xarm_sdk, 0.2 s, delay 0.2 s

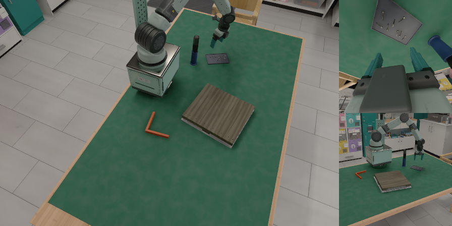R 246 408 106, -16 6 -99, -37 -93 0, 79. Camera 463 -848 1108, -23 51 -83, 91 41 0
arm.set_servo_cartesian([246.1, 407.7, 105.7, -180.0, 9.9, -22.0])
arm.set_gripper_position(710)

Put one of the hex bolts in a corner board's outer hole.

arm.set_servo_cartesian([263.1, 397.1, 94.6, -179.9, 5.7, 1.0])
arm.set_gripper_position(115)
